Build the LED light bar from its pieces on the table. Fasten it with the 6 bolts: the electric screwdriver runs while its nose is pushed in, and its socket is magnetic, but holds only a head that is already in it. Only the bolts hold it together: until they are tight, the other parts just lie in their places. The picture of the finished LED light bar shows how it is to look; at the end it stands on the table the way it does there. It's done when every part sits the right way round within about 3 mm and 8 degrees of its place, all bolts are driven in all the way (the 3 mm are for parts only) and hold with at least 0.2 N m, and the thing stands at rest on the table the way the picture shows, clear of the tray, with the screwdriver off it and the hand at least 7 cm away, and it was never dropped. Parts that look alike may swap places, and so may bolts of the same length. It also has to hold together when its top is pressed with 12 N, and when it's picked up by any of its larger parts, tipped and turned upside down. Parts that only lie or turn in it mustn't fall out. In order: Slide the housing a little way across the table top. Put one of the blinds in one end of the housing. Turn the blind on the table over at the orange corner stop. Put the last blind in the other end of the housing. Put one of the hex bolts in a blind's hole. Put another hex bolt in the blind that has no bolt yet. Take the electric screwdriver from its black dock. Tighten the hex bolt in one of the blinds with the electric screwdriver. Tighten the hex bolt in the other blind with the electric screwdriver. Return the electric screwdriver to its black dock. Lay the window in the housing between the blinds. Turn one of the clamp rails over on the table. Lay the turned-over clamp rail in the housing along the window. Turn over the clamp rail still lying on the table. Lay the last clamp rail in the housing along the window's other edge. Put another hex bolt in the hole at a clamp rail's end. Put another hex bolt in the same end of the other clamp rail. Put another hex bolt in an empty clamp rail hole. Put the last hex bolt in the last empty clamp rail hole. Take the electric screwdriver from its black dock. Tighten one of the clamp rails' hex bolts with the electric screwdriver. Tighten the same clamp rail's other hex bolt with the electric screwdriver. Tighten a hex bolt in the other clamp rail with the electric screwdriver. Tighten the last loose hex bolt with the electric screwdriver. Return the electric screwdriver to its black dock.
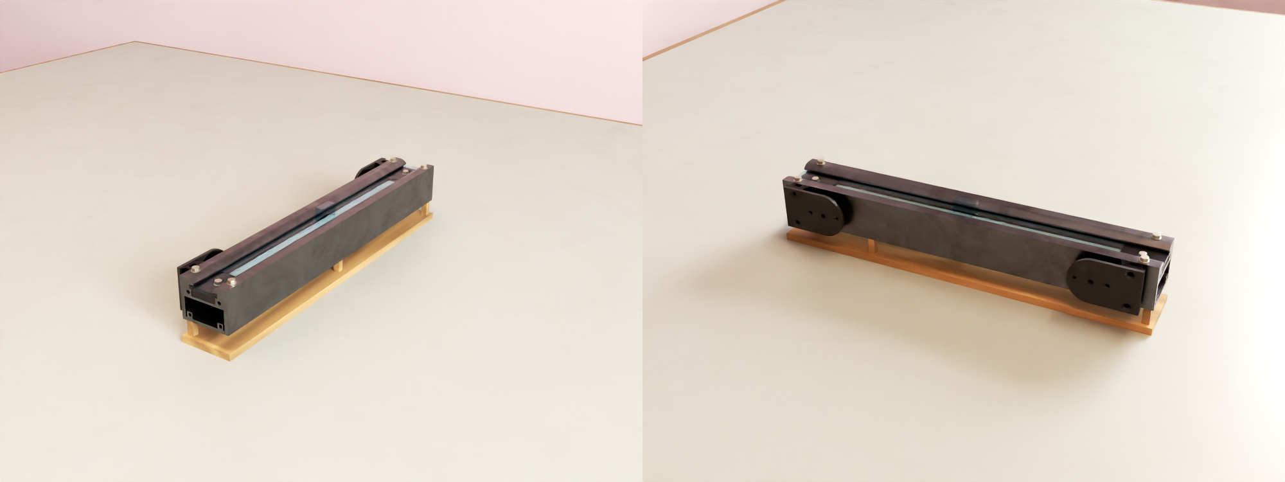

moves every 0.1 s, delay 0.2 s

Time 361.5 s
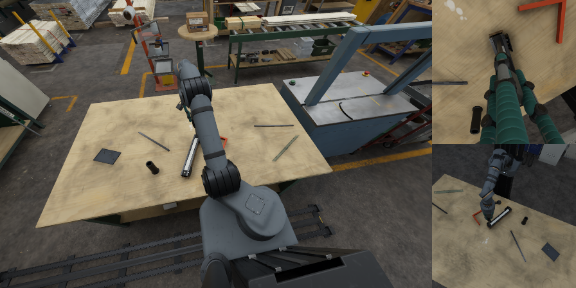C556 R466657405501600499597499524031e483571351

hold
hold
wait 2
R499505500
hold
R499505499
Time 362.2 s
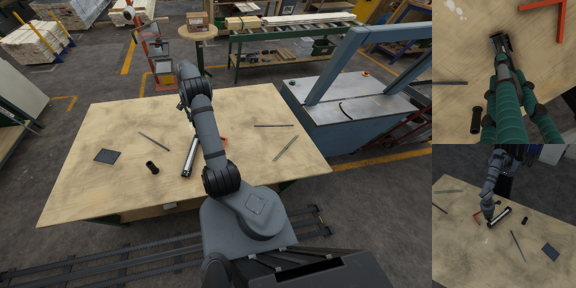C556 R466657405501600498597499524031e483571352

R500506499
hold
R499507500
R499507500
R499500501500500500500
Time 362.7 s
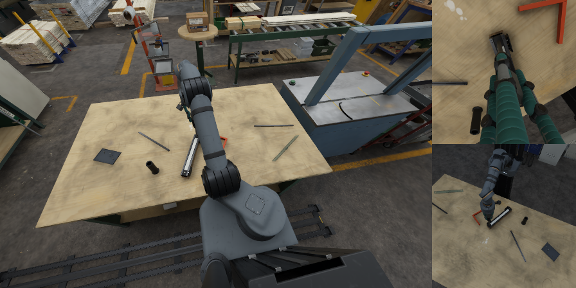C556 R466658405501600499597499524031e483571352

R500500500499500500500
hold
hold
hold
hold
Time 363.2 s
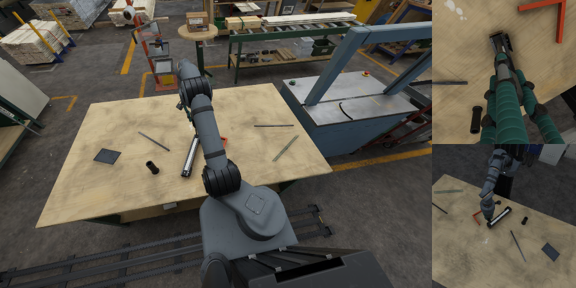C556 R466657405501600498597499524031e483571352

hold
hold
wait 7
R500502499499500501500
R500501499
R499500499
